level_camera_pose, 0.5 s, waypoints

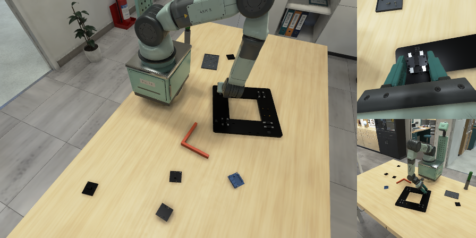R 233 696 741, 7 68 73, 100 0 -10, 46. Camera 743, -1 79 61, 100 1 0
R558674435507568573600500490046

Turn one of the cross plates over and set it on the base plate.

R558675434507569572600500490036
